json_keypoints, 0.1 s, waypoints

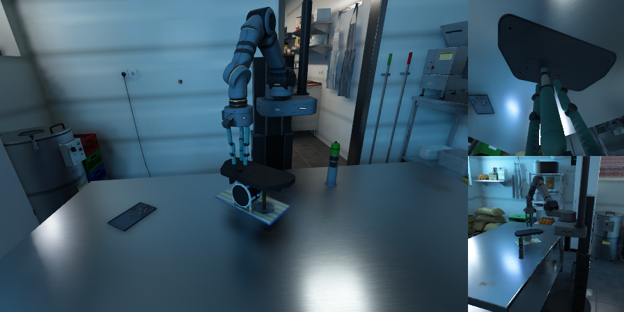R 514 -240 185, 0 0 -100, -23 97 0, 34. Base. Camera 1290 -282 512, -93 2 -37, 4 100 -5
{"arm": {"points": [513.9, -240.2, 305.1, 519.9, -266.8, 185.1, 507.3, -214.2, 185.0]}, "base": [0.0, 0.0, 0.000]}

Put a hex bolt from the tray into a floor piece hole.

{"arm": {"points": [513.5, -239.3, 306.7, 519.8, -266.7, 187.0, 507.2, -214.2, 186.5]}, "base": [0.0, 0.5, 0.000]}
